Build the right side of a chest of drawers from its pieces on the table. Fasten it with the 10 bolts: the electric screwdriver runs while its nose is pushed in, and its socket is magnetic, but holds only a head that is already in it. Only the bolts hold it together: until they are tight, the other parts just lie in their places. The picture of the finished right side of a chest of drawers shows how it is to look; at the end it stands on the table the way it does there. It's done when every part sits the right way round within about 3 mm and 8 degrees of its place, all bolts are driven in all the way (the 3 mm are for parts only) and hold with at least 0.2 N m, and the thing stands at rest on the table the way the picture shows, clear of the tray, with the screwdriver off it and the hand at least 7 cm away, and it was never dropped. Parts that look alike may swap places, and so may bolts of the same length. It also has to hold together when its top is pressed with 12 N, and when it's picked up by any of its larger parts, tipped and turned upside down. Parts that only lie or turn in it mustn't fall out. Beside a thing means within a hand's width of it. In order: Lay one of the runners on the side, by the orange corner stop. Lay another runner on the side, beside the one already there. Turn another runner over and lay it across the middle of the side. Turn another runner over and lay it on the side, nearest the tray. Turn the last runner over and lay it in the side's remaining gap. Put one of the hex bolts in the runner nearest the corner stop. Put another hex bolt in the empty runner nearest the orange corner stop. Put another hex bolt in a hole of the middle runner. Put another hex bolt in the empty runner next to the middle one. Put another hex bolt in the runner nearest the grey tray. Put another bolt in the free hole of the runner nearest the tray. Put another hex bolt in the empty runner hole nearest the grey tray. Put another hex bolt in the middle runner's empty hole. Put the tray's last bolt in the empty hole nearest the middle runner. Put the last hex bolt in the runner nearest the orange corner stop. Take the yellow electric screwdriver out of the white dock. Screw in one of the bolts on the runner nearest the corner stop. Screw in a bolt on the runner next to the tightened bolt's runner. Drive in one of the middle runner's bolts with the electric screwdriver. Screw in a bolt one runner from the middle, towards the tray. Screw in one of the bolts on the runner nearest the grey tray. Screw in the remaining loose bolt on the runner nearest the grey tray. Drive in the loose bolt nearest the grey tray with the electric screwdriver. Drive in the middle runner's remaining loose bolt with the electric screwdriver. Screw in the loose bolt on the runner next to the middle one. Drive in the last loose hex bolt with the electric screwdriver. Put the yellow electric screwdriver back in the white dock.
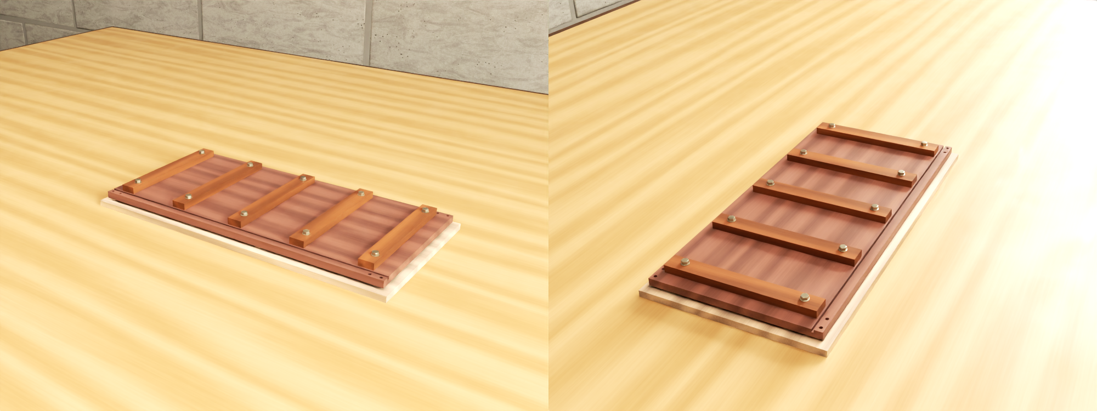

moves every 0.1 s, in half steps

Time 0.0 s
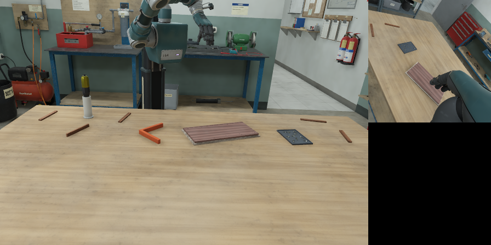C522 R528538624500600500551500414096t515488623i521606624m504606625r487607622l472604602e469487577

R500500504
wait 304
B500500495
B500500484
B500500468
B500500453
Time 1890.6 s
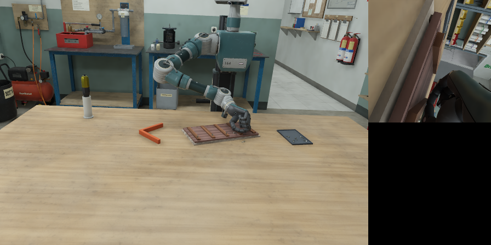C522 R565623530480546413597500477000t518540606i519551607m507543572r490541564l478539558e476572597

hold
hold
hold
hold
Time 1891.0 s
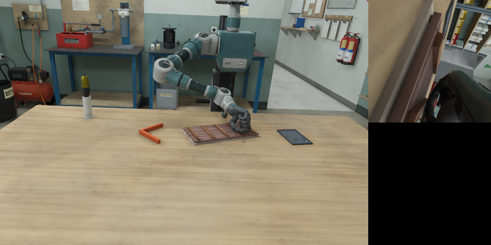C522 R565622530480546413597500477000t518540606i519551608m507543572r490541564l478539558e476572597

hold
hold
hold
hold
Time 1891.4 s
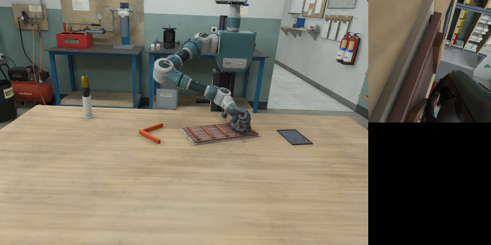C522 R565623530480546413597500477000t518540606i519551607m507543571r490541564l478539558e476572597

hold
hold
hold
hold
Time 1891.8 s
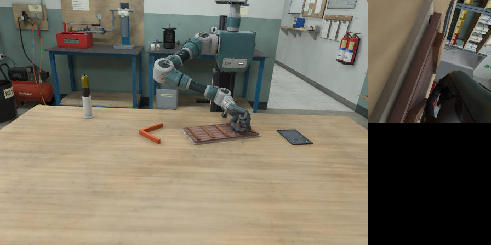C522 R565622530480546413597500477000t518540606i519551607m507543572r490541564l478539558e476572597

hold
hold
hold
hold
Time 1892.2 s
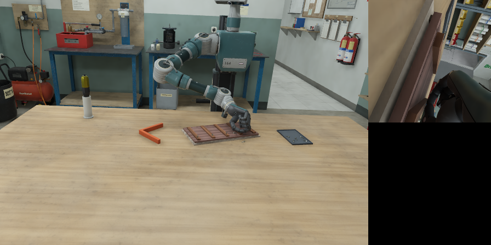C522 R565622530480546413597500477000t518540606i519551607m507543571r490541564l478539558e476572597

hold
hold
hold
hold
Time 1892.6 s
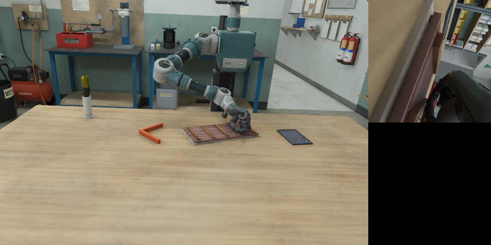C522 R565623530480546413597500477000t518540606i519551608m507543572r490541564l478539558e476572597

hold
hold
hold
hold
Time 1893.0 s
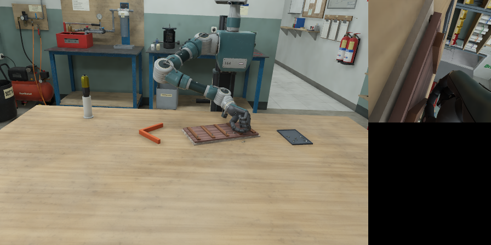C522 R565623530480546413597500477000t518540606i519551607m507543572r490541564l478539558e476572597

hold
hold
hold
hold
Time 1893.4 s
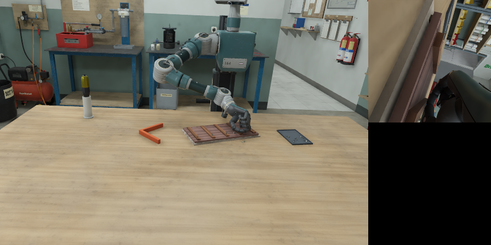C522 R565623530480546413597500477000t518540606i519551607m507543572r490541564l478539558e476572597

hold
hold
hold
hold
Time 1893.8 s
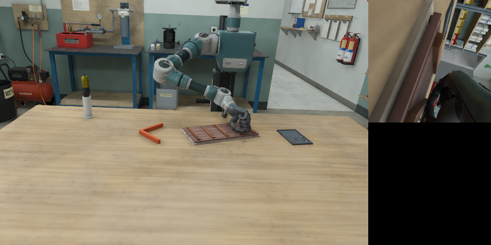C522 R565622530480546413597500477000t518540606i519551608m507543572r490541564l478539558e476572597

hold
hold
hold
hold
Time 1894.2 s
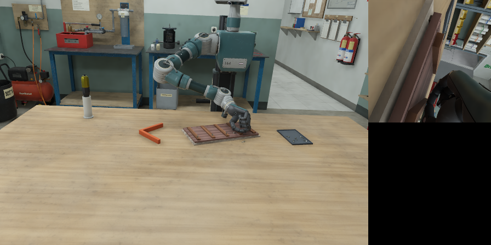C522 R565622530480546413597500477000t518540606i519551607m507543572r490541564l478539558e476572597

hold
hold
hold
hold
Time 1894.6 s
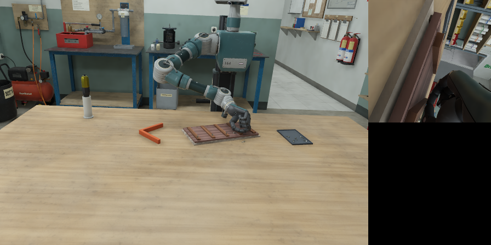C522 R565623530480546413597500477000t518540606i519551607m507543572r490541564l478539558e476572597

hold
hold
hold
hold
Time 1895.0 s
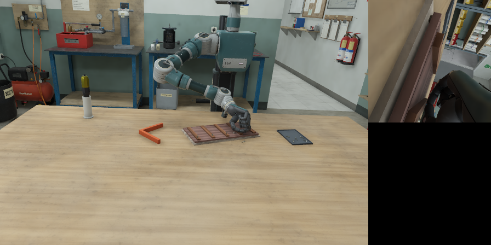C522 R565622530480546413597500477000t518540606i519551608m507543572r490541564l478539558e476572597

hold
hold
hold
hold
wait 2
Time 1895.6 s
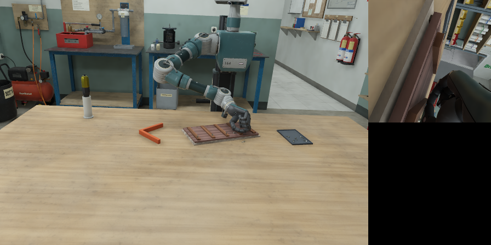C522 R565622530480546413597500477000t518540606i519551608m507543572r490541564l478539558e476572597

hold
hold
hold
hold
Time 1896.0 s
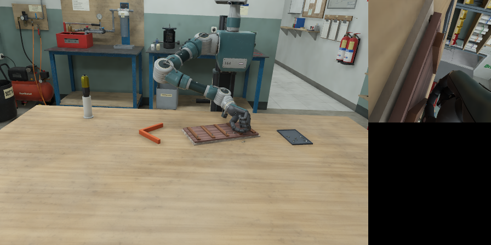C522 R565622530480546413597500477000t518539606i519551608m507543572r490541564l478539558e476572597

hold
hold
hold
hold
hold
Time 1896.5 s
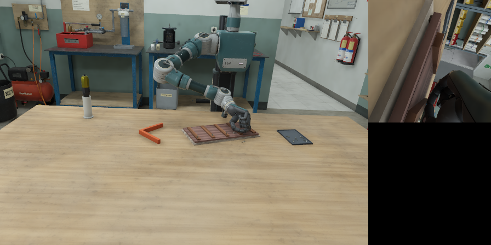C522 R565622530480546413597500477000t518540606i519551607m507543572r490541564l478539558e476572597

hold
hold
hold
hold
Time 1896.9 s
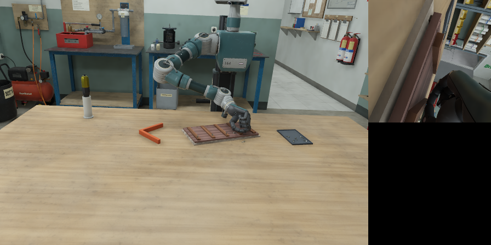C522 R565622530480546413597500477000t518539606i519551608m507544572r490541564l478539558e476572597

hold
hold
hold
hold
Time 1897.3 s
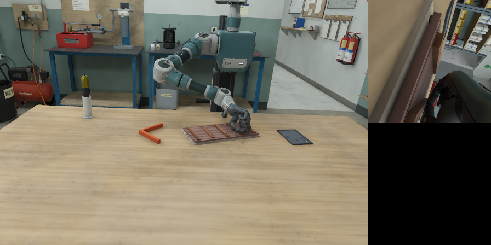C522 R565623530480546413597500477000t518540606i519551607m507543571r490541564l478539558e476572597

hold
hold
hold
hold
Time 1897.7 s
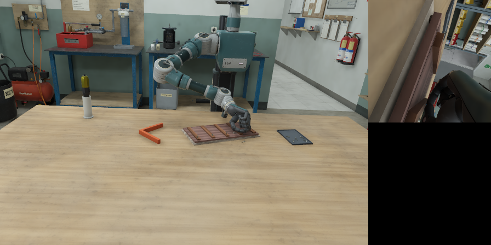C522 R565623530480546413597500477000t518540606i519551607m507543572r490541564l478539558e476572597

hold
hold
hold
hold
